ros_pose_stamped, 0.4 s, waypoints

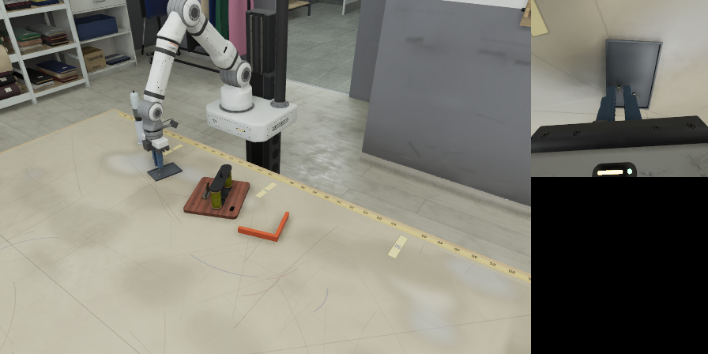R 550 9 36, 1 0 -100, 12 99 0, 11. Base. Camera 1359 1109 844, -67 -49 -55, -59 81 0
pose: {position: {x: 0.5498, y: 0.0092, z: 0.0362}, orientation: {x: 0.062, y: 0.998, z: -0.001, w: 0.005}}
gripper: {position: 0.0113}
base: {forward: 0.0000, left: 0.0000, turn_left: 0.000}

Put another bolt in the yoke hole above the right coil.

pose: {position: {x: 0.5505, y: 0.0075, z: 0.0149}, orientation: {x: 0.062, y: 0.998, z: -0.001, w: 0.005}}
